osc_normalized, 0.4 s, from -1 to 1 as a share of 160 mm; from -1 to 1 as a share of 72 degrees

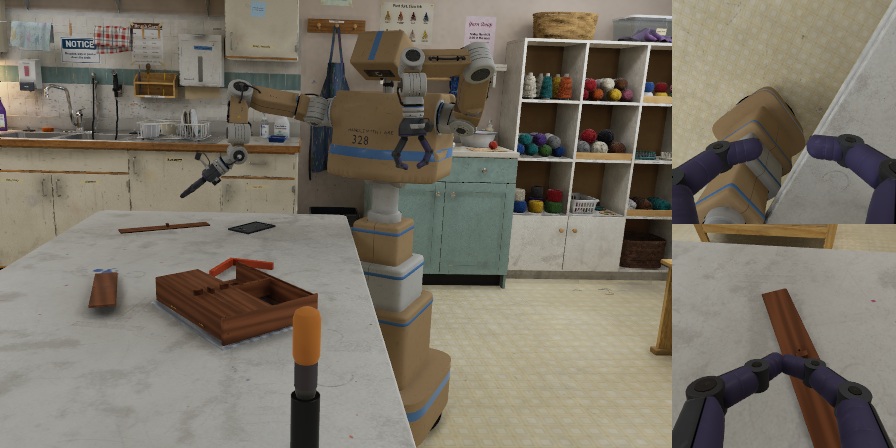R 446 -576 123, 51 -60 -62, -80 -60 -6, 0, tips 0 -7 143, 0 3 142. L 414 245 282, -1 5 -100, 84 -53 -4, 32, tips 0 25 131, 0 -24 131. Base. Camera 2020 813 506, -87 -44 -23, -46 89 3

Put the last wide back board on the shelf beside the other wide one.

[0.000, -0.028, -0.055, -0.037, 0.027, 0.085, 1.00, 0.000, 0.000, 0.000, 0.000, -0.008, -0.003, -0.001, -0.003, 0.001, 0.000, 0.000, 0.000, 0.48, 0.000, 0.000, 0.000, 0.000, 0.000, 0.000, 0.000, 0.000, 0.000]
